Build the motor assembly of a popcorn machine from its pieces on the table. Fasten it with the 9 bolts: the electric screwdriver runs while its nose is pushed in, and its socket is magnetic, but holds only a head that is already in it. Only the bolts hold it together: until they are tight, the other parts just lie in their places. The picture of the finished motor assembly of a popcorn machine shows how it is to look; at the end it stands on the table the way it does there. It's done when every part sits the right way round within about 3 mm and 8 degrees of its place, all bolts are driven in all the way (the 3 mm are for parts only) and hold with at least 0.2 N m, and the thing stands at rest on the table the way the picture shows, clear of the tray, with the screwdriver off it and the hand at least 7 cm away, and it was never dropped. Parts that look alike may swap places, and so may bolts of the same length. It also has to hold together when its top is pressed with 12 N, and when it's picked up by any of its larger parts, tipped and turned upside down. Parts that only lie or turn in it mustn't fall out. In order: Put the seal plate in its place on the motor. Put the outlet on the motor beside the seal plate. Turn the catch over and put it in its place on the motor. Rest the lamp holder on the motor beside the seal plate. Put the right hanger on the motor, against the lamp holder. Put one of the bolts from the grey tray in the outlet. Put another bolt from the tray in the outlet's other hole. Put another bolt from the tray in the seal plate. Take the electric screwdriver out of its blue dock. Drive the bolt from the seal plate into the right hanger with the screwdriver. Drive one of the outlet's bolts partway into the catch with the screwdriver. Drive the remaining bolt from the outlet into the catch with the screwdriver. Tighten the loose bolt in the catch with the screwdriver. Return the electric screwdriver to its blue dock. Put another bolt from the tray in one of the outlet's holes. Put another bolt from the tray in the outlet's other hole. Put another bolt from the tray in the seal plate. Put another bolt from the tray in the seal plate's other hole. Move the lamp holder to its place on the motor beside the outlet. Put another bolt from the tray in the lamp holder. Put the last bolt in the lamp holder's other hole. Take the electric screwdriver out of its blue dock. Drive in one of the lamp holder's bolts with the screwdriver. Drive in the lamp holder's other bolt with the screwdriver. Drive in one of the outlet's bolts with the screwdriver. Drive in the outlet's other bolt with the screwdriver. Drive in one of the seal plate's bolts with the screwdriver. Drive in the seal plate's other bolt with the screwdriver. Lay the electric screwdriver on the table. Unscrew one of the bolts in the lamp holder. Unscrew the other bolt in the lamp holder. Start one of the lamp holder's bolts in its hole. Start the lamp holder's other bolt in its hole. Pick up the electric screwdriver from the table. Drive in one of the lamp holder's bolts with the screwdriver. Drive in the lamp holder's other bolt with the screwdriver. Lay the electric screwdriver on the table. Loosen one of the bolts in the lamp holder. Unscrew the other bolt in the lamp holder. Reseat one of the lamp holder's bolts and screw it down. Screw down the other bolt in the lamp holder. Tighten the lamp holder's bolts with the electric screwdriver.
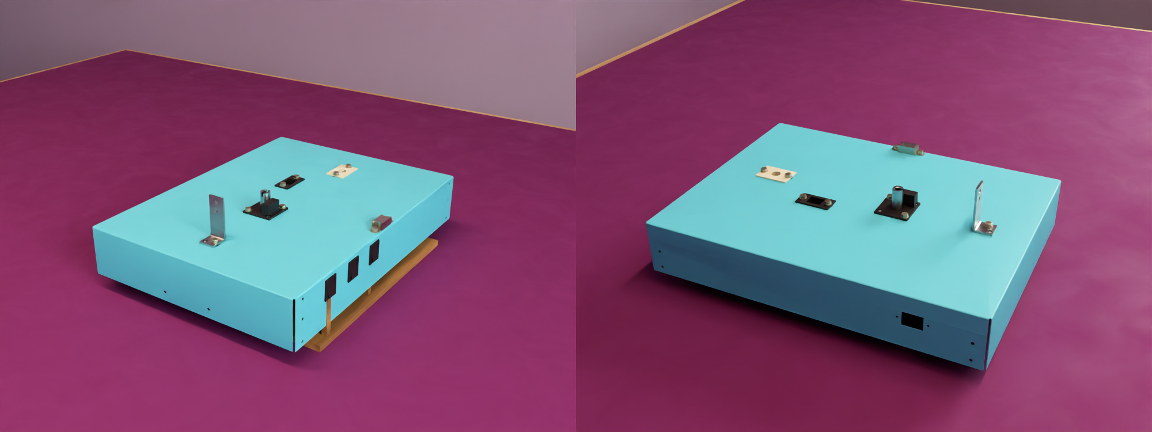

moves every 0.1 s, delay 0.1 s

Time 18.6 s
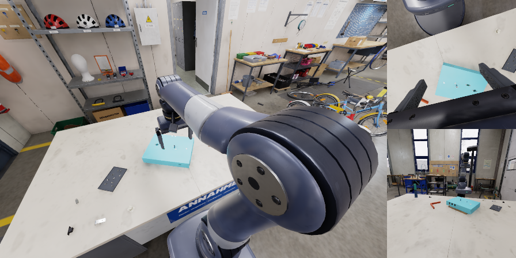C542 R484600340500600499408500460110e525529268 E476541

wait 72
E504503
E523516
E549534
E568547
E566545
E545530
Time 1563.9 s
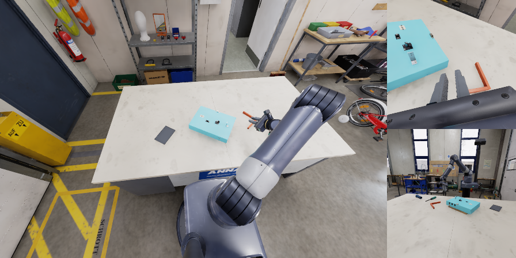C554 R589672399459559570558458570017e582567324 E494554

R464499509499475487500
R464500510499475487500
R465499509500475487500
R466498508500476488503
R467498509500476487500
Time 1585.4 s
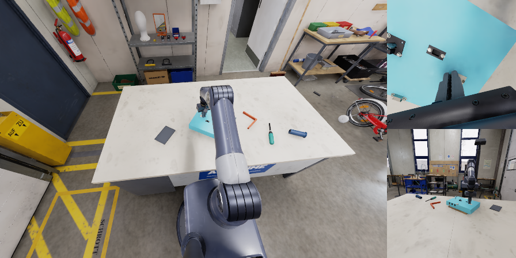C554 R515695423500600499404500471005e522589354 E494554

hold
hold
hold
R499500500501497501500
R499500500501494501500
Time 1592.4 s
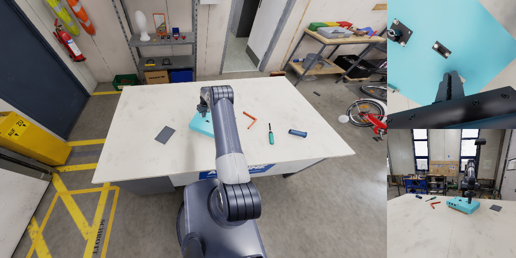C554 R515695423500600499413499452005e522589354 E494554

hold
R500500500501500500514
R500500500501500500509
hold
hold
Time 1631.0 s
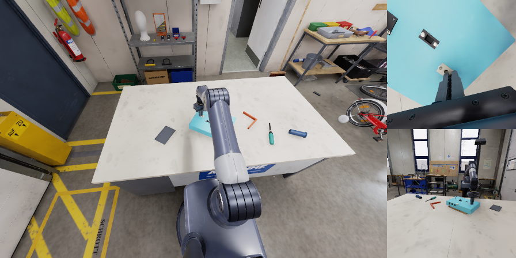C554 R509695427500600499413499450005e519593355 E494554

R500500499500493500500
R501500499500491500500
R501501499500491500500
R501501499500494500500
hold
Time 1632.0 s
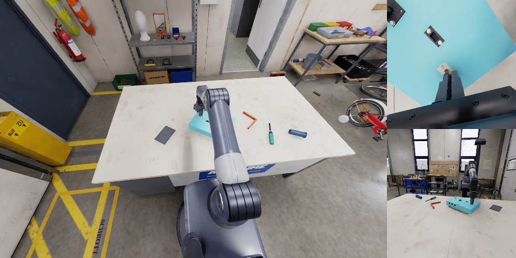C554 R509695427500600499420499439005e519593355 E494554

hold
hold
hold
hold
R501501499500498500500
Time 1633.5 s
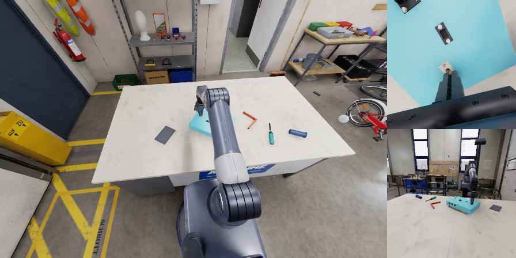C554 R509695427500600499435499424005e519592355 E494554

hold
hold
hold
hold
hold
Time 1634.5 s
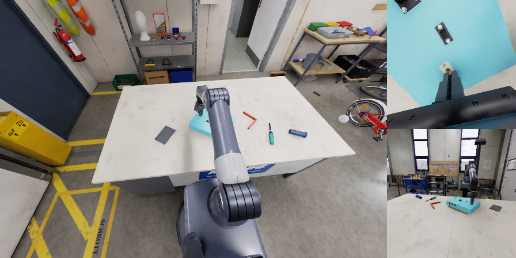C554 R509695427500600499435499424005e519592355 E494554

hold
hold
hold
hold
hold
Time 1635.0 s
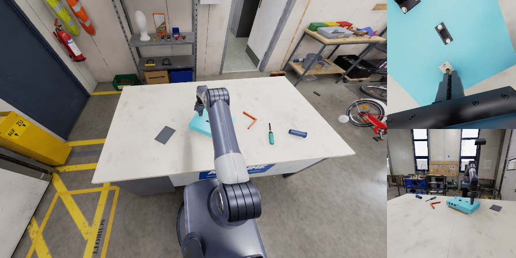C554 R509695427500600499435499424005e519592355 E494554

hold
hold
hold
hold
hold
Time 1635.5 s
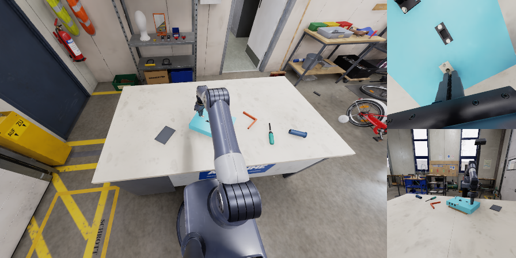C554 R509695427500600499435499424005e519592355 E494554

hold
hold
hold
hold
hold
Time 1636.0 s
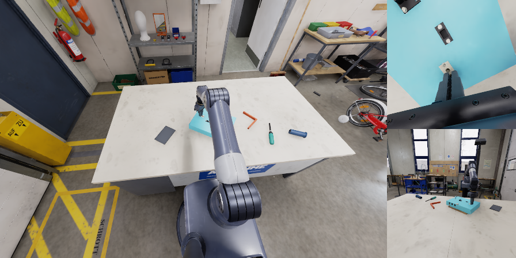C554 R509695427500600499435499424005e519592355 E494554

hold
hold
hold
hold
hold
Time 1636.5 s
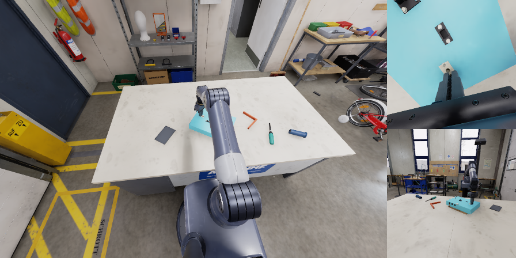C554 R509695427500600499435499424005e519592355 E494554

hold
hold
hold
hold
hold
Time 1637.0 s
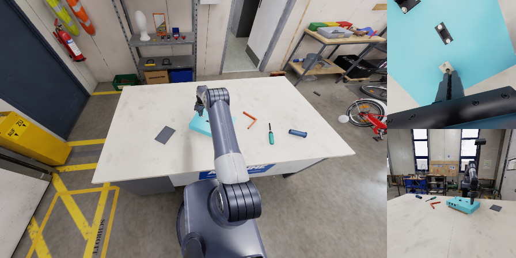C554 R509695427500600499435499424005e519592355 E494554

hold
hold
hold
hold
hold
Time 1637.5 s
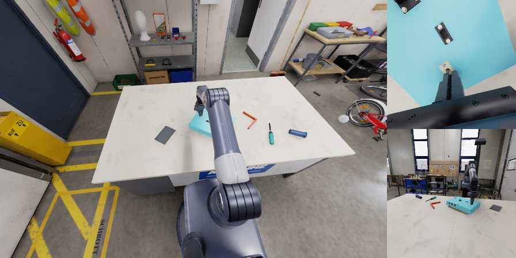C554 R509695427500600499435499424005e519592355 E494554

R501500499500499500500
R501500499500494500500
R501500499500488500500
R501500499500484500500
R501499499500484500500
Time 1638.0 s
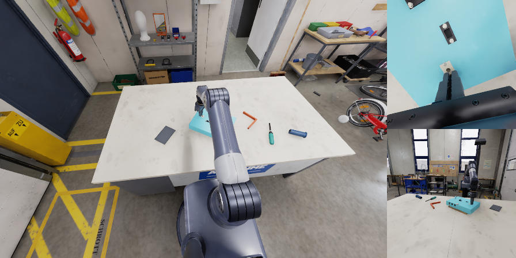C554 R509695427500600499445499416005e519593355 E494554

R501499499500490500500
hold
hold
hold
hold
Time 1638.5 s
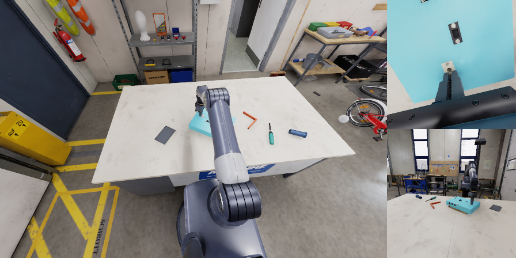C554 R509695426500600499456499410005e519592355 E494554

hold
hold
hold
hold
hold
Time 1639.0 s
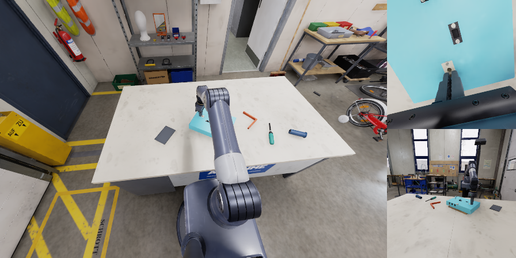C554 R509695426500600499456499410005e519592355 E494554

hold
R501499499500500500515
R501499499500500500507
hold
hold
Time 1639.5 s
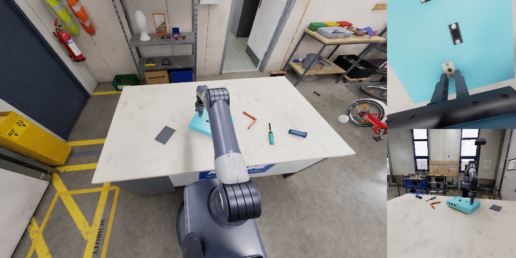C554 R510695426500600499455499410012e519592355 E494554

hold
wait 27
R501497499
R503491499
R507489497500500500503
R512493493500499500500
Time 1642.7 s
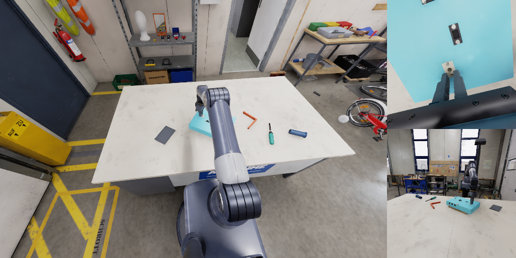C554 R510694426500600499456499410012e519591354 E494554

R513499491500499500496
R510503494
R506504496
R503502498500500500505
hold
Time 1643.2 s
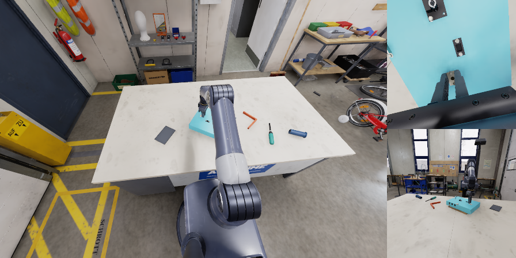C554 R515694423500600499456499410015e522588354 E494554

hold
hold
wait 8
R500501499
R501503499
R501504499
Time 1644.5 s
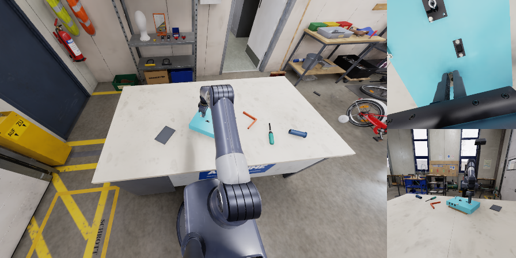C554 R515694424500600499456499410010e522588354 E494554

hold
R501501499
R501501499
R501501499
hold
R500499499
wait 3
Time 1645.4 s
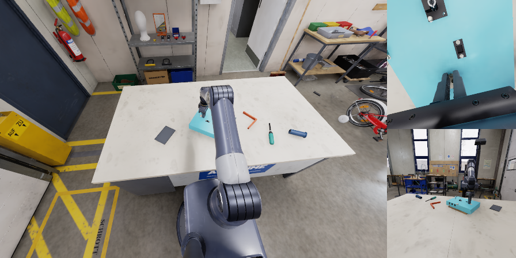C554 R515695423500600499456499410010e522589354 E494554

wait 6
R500500499
R500501500
R500502500
R500503500
R500504499
R500505499
hold
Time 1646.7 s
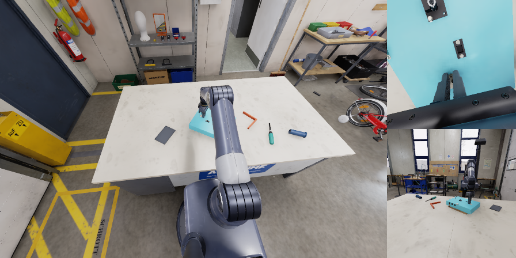C554 R515695424500600499456499410009e522589354 E494554

R500506500
R500507499
hold
hold
hold
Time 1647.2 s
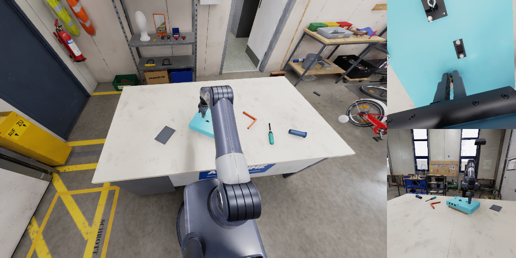C554 R515695424500600499456499410009e522589355 E494554

hold
hold
hold
hold
hold
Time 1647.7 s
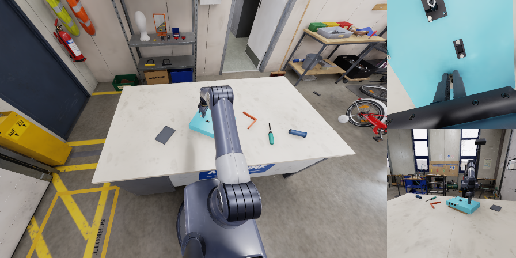C554 R515695424500600499456499410009e522589355 E494554

R500506499500500500503
R500502499
R500498499
hold
hold
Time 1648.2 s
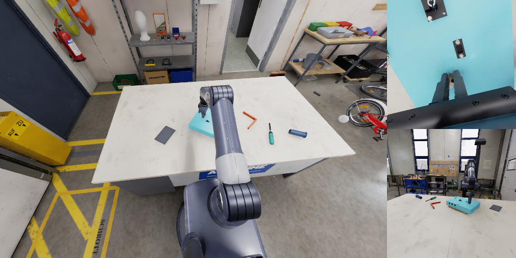C554 R515695424500600499456499410012e522589354 E494554

hold
hold
hold
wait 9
R500496499501503501509
R499492499504510502500
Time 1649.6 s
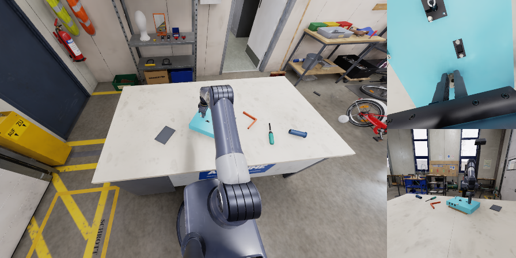C554 R515695423500600499456499410012e522588354 E494554

R498492499506516502527
R497494499508521502500
R496497499509523503525
R496498499509524503500
R497498499509525503515
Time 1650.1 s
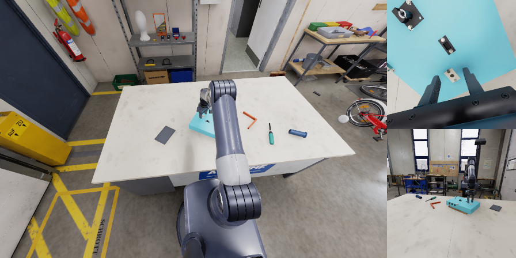C554 R513692423498599513427507432052e522580351 E494554

R498498499508524503500
R499498499508524503500
R498499500509524503500
R497498499509522503500
R498498498508521503500
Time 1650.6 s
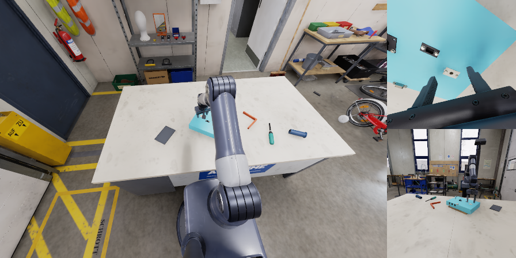C554 R512692423503595531403511478063e518574347 E494554

R499499498507520503504
R500499499507519503500
R499498499506517502500
R499498499506517502497
R499499498506516502500
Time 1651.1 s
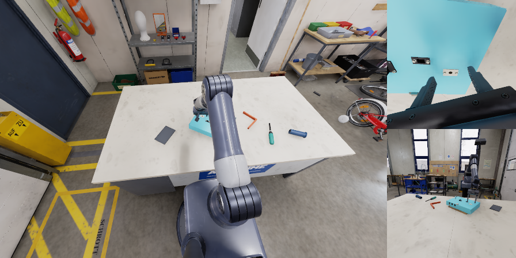C554 R511691423511591539401507510067e515573346 E494554

R499499498506516502500
R499499498506517502500
R499499498506518502500
R499499498505513502500
R500499499503506501500
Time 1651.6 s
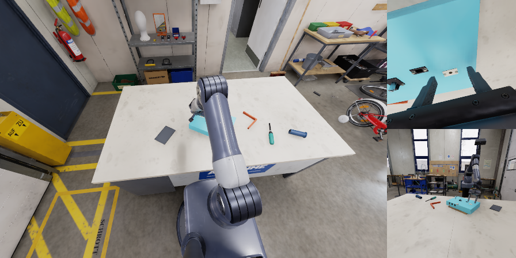C554 R510691423521587544409501541064e511573345 E494554

hold
hold
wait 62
R501496499
R501487498
R504478497499500500500
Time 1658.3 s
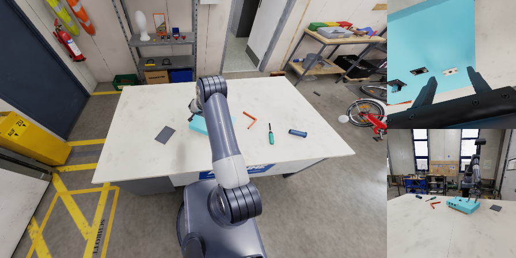C554 R510690422522587545410500543064e511573345 E494554

R512473494496497498500
R521472492492493497500
R527478490490490497500
R532482488488488496500
R534486487487487495500
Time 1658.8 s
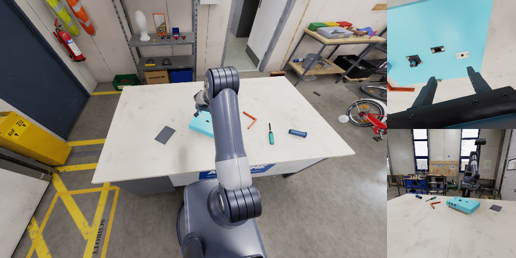C554 R522676418521592534405511529064e519561339 E494554

R536489486486486494505
R541492484484484493500
R543494482482483493500
R544495482482483493497
R544495482482482493500
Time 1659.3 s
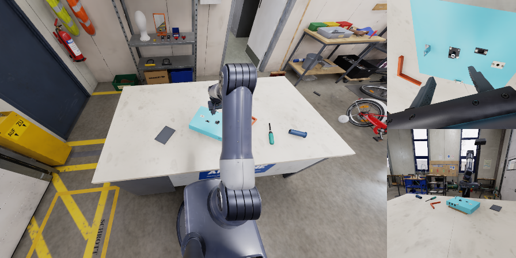C554 R544672409525596512404526494067e530559339 E494554

R545496481481482492500
R543498481482483492500
R542501482482482492500
R543503483482482492500
R543505484482483493500
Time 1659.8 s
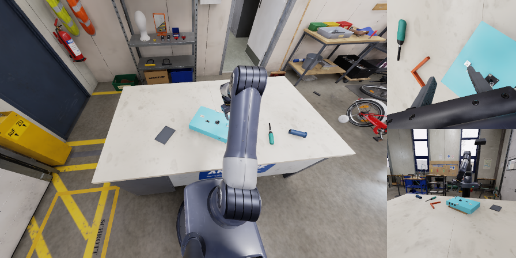C554 R568672400538592490417529452066e538563341 E494554

R544506485482482493500
R544506485482482492500
R544508484482482492500
R544513485482483492500
R543517486484484493500
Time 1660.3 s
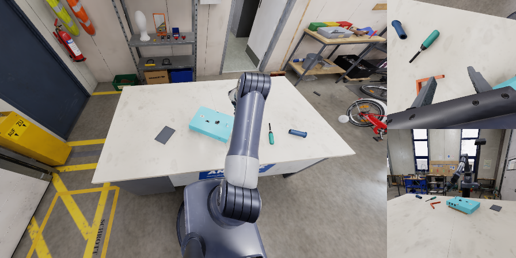C554 R590676393553581476439517422066e545570345 E494554

R539521487486485494500
R531522489488488495500
R524524491491491496500
R518523494494493497500
R511519496497495498500
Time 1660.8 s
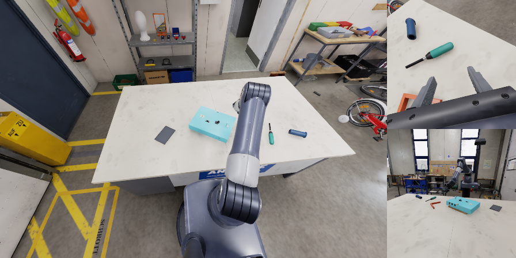C554 R609689387567569472461501408066e554585350 E494554

R505513497498497498500
R502506498499499499500
hold
hold
hold
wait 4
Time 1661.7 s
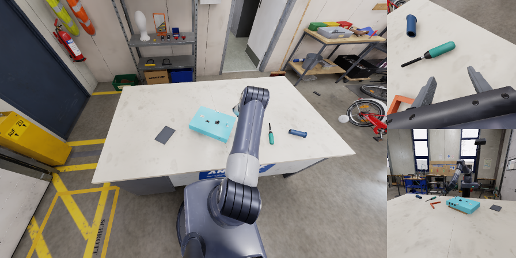C554 R610693386569567473463499407066e554588351 E494554

B500499500
B500492500
B500481500
B500469500
B500459500
B500450501
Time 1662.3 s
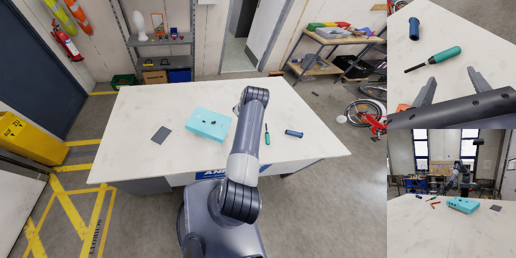C554 R620691384569567472463499407066e564586349 E494554

B500444501
B500439500
B500436500
B500435500
B500438500
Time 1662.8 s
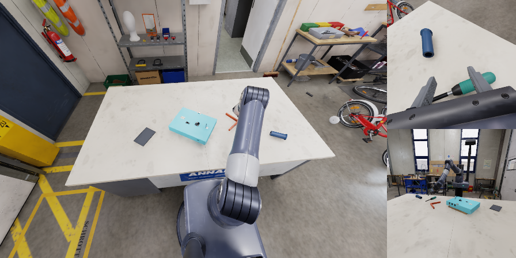C554 R622693383568567472463499407066e566588347 E494554

B500443500
B500449501
B500457501
B500469500
B500480500
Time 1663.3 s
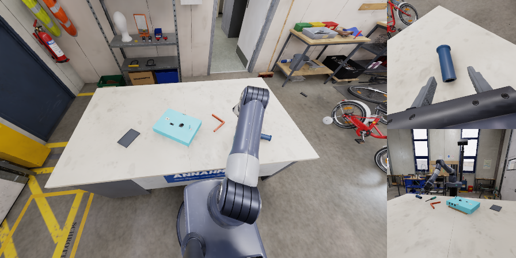C554 R617693386569568473464499407066e561587350 E494554

B500491500
hold
hold
hold
hold
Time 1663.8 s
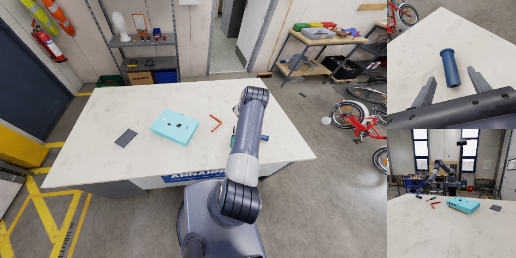C554 R613692385569567473464499407066e557587349 E494554

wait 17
R501500499
R506504499
R511509499
R509513499
R503513499
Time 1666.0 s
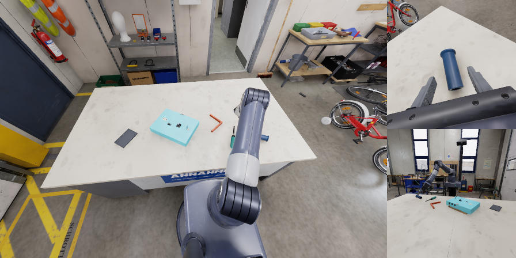C554 R616696385569567473464499407066e560591350 E494554

R499508500
hold
hold
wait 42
R501500499
R502501499
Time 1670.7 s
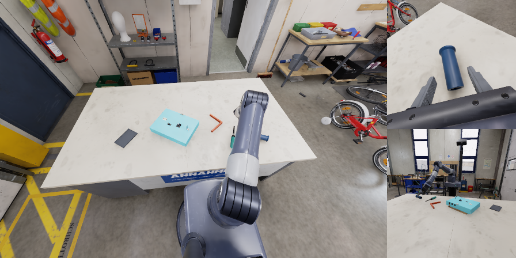C554 R616698386569567473464499407066e560593351 E494554

R503502498
R504503497
R505504497
R504504498
R503503498
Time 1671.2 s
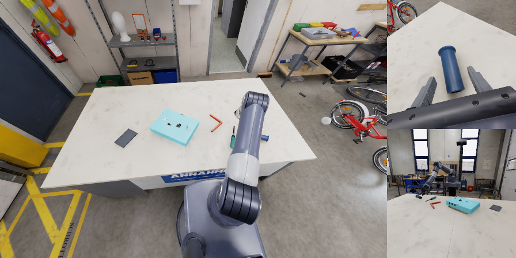C554 R618701385569567473464499407066e561595351 E494554

R504503498500501500500
R504503498
R504503498
R503503498
R503504498
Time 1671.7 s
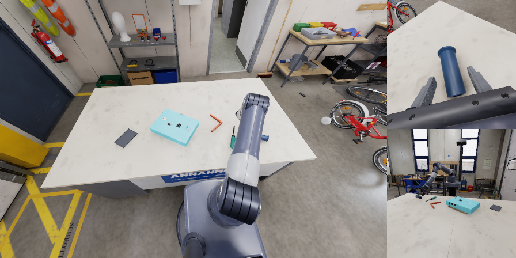C554 R620703384568567472463499407066e562596351 E494554

R503504498
R504503498
R504502498
R503503498
R503503498
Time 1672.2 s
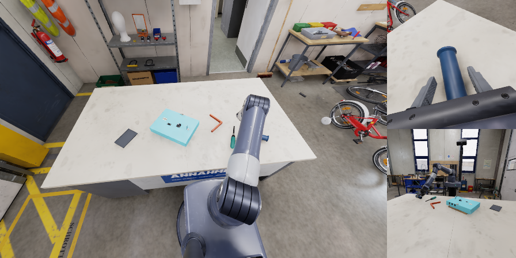C554 R622705384568567472463499407066e564599350 E494554

R504503498
R504503498
R504504498
R504503498
R502502498
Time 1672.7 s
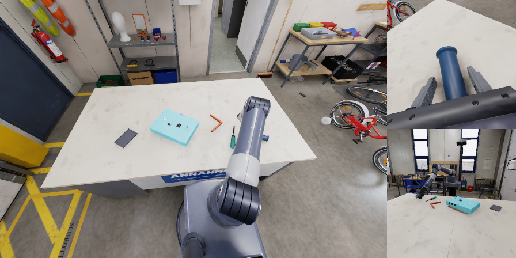C554 R624707383568567472463499407066e565601350 E494554

hold
R500500499
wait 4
R500499499500500500460
R500499499500500500460
R500499499501500500460
